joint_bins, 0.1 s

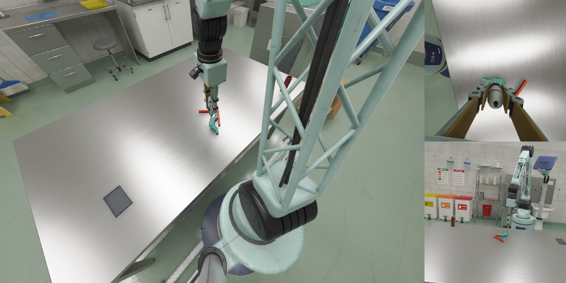R joints 10 14 135 -3 30 85, 509 -92 176, 2 -3 -100, 100 -5 2, 34. Torso joints 8. Base. Head -30 56. Camera 41 174 666, 48 -28 -83, -50 -86 0

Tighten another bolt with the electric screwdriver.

128 128 128 128 128 128 0 128 128 128 128 128 128
